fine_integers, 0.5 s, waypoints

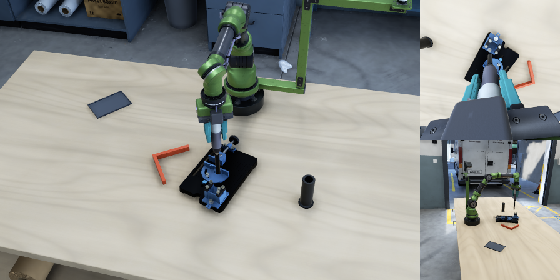R 481 32 281, 3 1 -100, 41 -91 0, 34. Camera 1487 334 1287, -68 -22 -70, -26 97 -5
48136,3213,28056,-30681,-6515,-523,3426

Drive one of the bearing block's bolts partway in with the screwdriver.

48129,3133,25570,-30694,-6530,-520,10
